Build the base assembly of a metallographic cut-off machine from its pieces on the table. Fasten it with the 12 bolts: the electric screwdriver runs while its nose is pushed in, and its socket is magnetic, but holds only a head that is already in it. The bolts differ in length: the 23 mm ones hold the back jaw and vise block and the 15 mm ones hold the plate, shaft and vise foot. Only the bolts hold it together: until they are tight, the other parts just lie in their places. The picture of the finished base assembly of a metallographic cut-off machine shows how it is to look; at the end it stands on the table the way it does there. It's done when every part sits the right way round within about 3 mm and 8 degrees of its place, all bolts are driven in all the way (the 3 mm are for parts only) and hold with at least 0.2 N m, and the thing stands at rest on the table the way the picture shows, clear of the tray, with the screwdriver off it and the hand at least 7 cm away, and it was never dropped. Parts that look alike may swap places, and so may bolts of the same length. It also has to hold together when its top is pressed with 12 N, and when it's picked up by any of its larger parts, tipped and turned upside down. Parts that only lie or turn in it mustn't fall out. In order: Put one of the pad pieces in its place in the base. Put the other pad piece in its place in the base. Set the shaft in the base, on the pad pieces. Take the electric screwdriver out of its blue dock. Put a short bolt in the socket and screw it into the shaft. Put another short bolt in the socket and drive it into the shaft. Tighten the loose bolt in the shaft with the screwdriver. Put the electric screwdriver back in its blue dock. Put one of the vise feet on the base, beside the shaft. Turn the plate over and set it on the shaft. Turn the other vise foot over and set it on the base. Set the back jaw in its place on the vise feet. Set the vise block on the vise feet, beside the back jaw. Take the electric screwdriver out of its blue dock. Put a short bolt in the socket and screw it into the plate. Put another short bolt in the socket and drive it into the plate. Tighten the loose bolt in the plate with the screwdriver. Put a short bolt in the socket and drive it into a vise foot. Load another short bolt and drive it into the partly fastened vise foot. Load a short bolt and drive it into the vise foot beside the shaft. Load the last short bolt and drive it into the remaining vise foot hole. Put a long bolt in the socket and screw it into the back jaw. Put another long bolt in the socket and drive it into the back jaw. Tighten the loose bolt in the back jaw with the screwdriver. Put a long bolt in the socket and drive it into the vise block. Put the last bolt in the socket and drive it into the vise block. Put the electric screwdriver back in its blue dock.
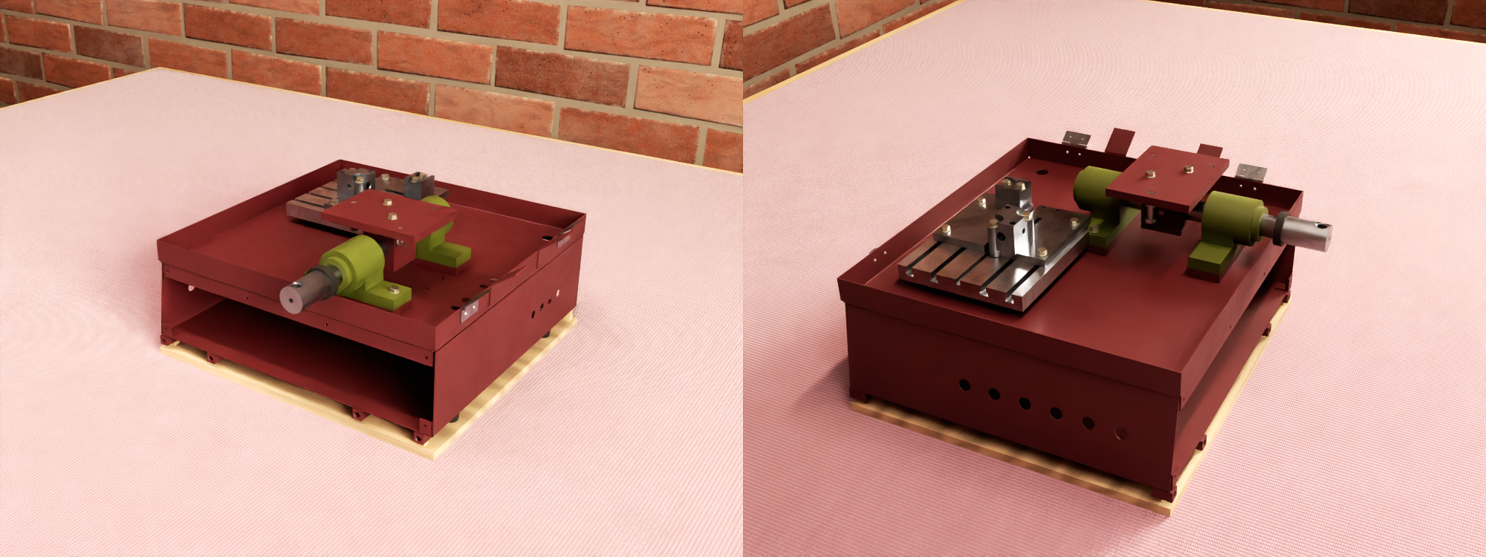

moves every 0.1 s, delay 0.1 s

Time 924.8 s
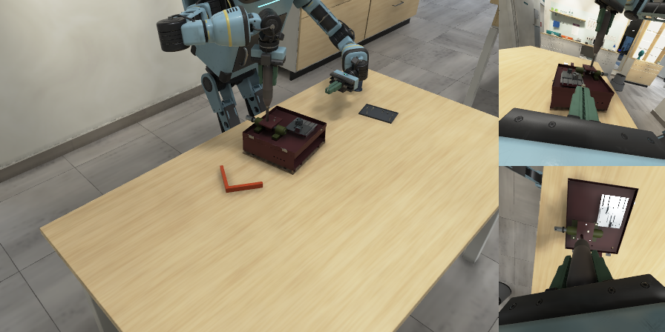C539 R513685594500600500596500473036e437637587 L575716635428508431430499572002e607706750

R506488501
R512488501
R515489502
R512494502
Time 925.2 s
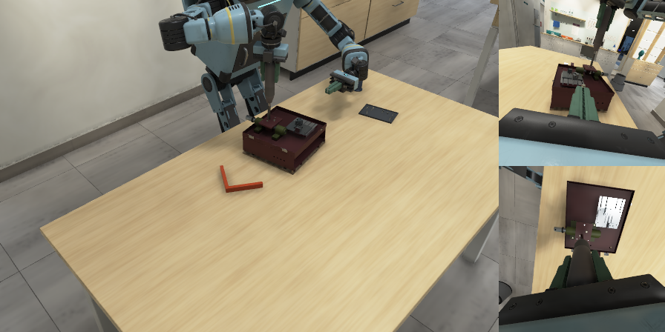C539 R516682594500600500596500473036e440636586 L575716635428508431430499572002e607706750

R509497501
R505500500
R502502500
R500502500
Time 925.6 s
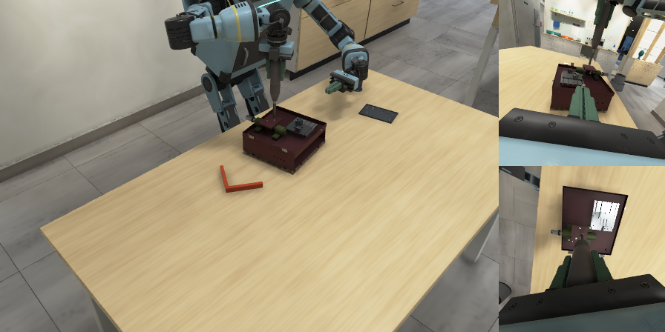C539 R520681595500600500596500473036e444635586 L575716635428508431430499572002e607706750

hold
R500499500
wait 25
R500500501
R500501501
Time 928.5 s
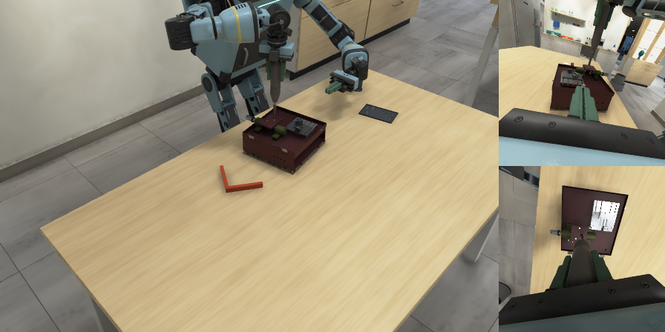C539 R520682594500600500596500473036e444635586 L575716635428508431430499572002e607706750

R500502500
R500502500
R500502500
R500501500
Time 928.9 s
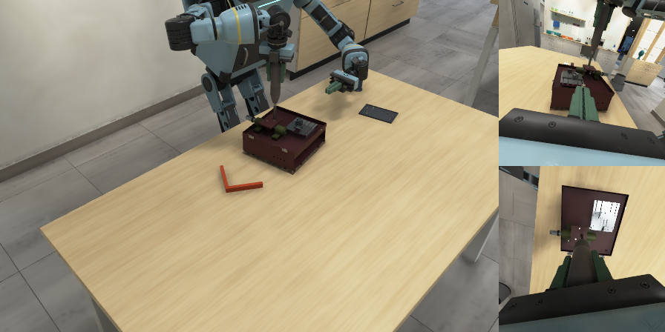C539 R520683595500600500596500473036e444636586 L575716635428508431430499572002e607706750

R500501500
R500502500
R500503500
R500503501
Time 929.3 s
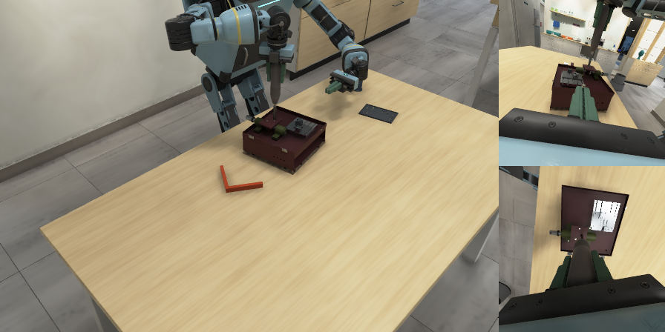C539 R520683595500600500596500473036e444636586 L575716635428508431430499572002e607706750

hold
hold
hold
hold
